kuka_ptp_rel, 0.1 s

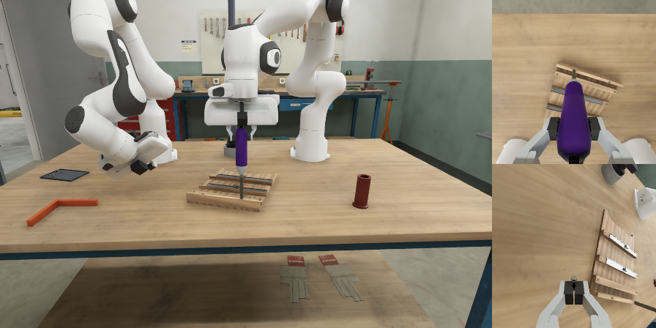R joints -32 25 34 129 15 70 -18, 454 -269 870, -61 42 -67, 0 85 53, 2. L joints 8 17 27 115 -10 50 41, 556 23 990, 0 -1 -100, 0 -100 1, 33. Camera 1343 5 1186, -94 4 -33, 4 100 0

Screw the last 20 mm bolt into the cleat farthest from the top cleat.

R: PTP_REL {A1 1.17, A2 1.04, A3 -0.25, A4 -0.94, A5 0.97, A6 0.54, A7 3.95}
R: GRIP(0.5)
L: GRIP(0.1)
